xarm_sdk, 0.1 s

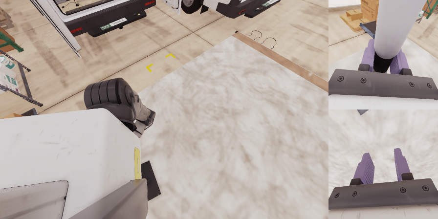R 470 -302 1192, -1 0 -100, -71 71 1, 40. L -272 96 912, -97 23 -9, 23 97 -1, 29. Base. Camera 168 60 1579, 5 42 -91, 99 -12 0
right.set_servo_cartesian([470.2, -301.5, 1191.5, 179.6, -0.3, -135.0])
right.set_gripper_position(362)
left.set_servo_cartesian([-272.3, 96.1, 911.7, -173.7, -85.0, 160.4])
left.set_gripper_position(266)
base.move(0.0, 0.0, 0.0)

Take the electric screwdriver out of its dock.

right.set_servo_cartesian([470.2, -301.7, 1191.8, 179.4, -0.1, -134.9])
left.set_servo_cartesian([-273.3, 96.2, 932.6, -174.2, -85.1, 160.9])
left.set_gripper_position(8)
base.move(0.1, 0.1, 0.0)
